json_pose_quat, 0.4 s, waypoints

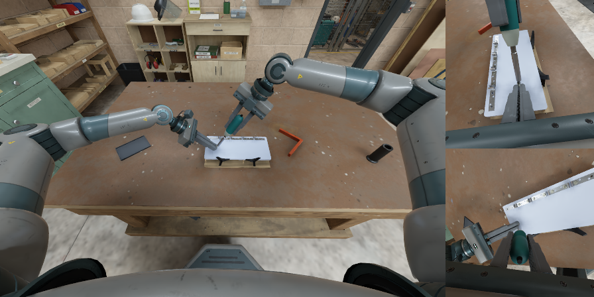R 581 -27 178, -1 48 -88, -50 -77 -41, 32. L 582 51 61, 1 -71 -70, -100 0 -1, 3. Base. Camera 132 2 591, 64 1 -77, 2 -100 0
{"right": {"position": [0.581, -0.027, 0.178], "rotation": [0.235, -0.937, 0.248, 0.069], "gripper": 0.032}, "left": {"position": [0.582, 0.051, 0.061], "rotation": [0.269, 0.653, -0.652, 0.274], "gripper": 0.003}, "base": [0.000, 0.000, 0.000]}

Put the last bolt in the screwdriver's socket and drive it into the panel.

{"right": {"position": [0.582, -0.024, 0.176], "rotation": [0.236, -0.937, 0.247, 0.069], "gripper": 0.000}, "left": {"position": [0.582, 0.051, 0.056], "rotation": [0.268, 0.655, -0.652, 0.272], "gripper": 0.000}}
